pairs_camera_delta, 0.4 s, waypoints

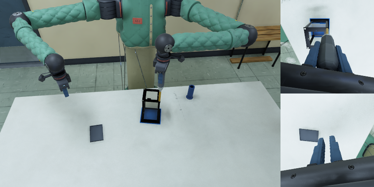R -402 0 1177, 0 69 72, -50 -62 60, 12. L 109 -76 1116, 0 71 71, -33 67 -67, 32. Base. Camera 1114, -1 -70 -72

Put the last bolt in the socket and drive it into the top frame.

R: position x=+1 y=+0 z=+0 rotation rx=-0.1 ry=+0.3 rz=-0.3 | L: position x=+0 y=+1 z=+0 grip=-14 | base forward=+0 left=+0 turn_left=+0.0
